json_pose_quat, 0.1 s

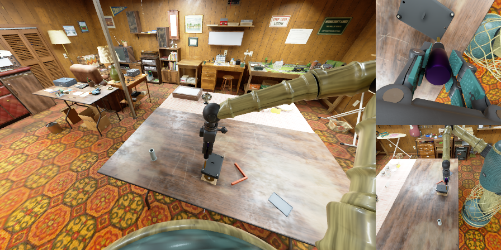R 579 -139 1099, 0 0 -100, -97 25 0, 33. Camera 136 -6 1631, 77 -4 -63, -6 -100 0
{"arm": {"position": [0.579, -0.139, 1.099], "rotation": [0.000, -0.614, 0.789, 0.000], "gripper": 0.033}}

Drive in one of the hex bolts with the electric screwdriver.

{"arm": {"position": [0.577, -0.140, 1.099], "rotation": [-0.001, -0.614, 0.789, 0.000], "gripper": 0.000}}
